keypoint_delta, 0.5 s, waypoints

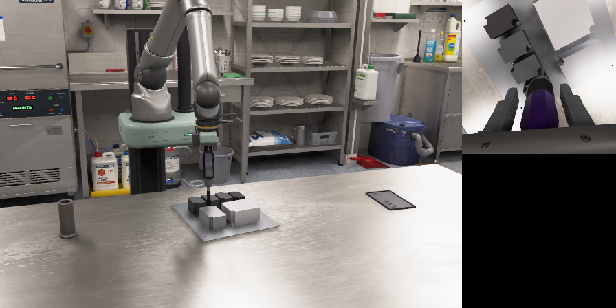R -59 450 1332, 3 100 -3, 7 -3 -100, 50. Base. Camera 595, 0 29 96, 100 -2 0

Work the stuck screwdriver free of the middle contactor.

R500500500503500464498502535 B500500500
